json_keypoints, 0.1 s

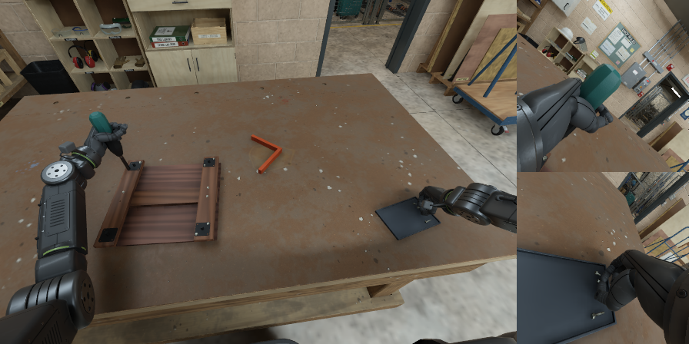R 437 -530 1, 0 0 -100, 93 -37 0, 0, tips 15 33 89, 16 45 90, 5 37 55, -8 35 50, -18 34 45. L 700 296 185, 50 -87 -1, -86 -50 -9, 0, tips 12 -37 97, 18 -23 95, 6 -33 65, -8 -32 64, -19 -31 62. Base. Camera 128 -12 592, 65 -8 -75, -12 -99 0
{"right": {"points": [436.4, -530.3, 120.6, 427.6, -526.2, 0.6, 446.2, -533.7, 0.6], "thumb": [14.7, 33.2, 89.4], "index": [15.9, 44.8, 90.1], "middle": [5.4, 36.9, 55.4], "ring": [-8.1, 34.7, 50.0], "little": [-18.0, 33.9, 45.2]}, "left": {"points": [640.3, 399.7, 185.8, 691.8, 290.9, 183.8, 709.0, 300.9, 185.6], "thumb": [11.6, -37.4, 96.6], "index": [17.9, -22.9, 94.7], "middle": [5.6, -33.3, 64.5], "ring": [-8.3, -32.0, 63.6], "little": [-19.0, -31.1, 62.5]}, "base": [0.0, 0.0, 0.000]}

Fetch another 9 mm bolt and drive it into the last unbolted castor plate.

{"right": {"points": [436.2, -529.3, 120.5, 427.4, -523.8, 0.5, 444.8, -533.6, 0.4], "thumb": [14.8, 34.6, 88.7], "index": [16.0, 44.2, 89.8], "middle": [5.3, 36.9, 56.2], "ring": [-8.2, 34.2, 50.4], "little": [-17.8, 33.9, 45.1]}, "left": {"points": [640.2, 400.1, 179.3, 691.5, 291.2, 178.7, 708.8, 301.2, 180.4], "thumb": [22.4, -56.2, 87.8], "index": [21.7, -4.6, 77.4], "middle": [5.8, -34.2, 59.0], "ring": [-8.7, -33.9, 55.0], "little": [-18.0, -33.2, 50.2]}, "base": [0.0, -0.1, 0.000]}
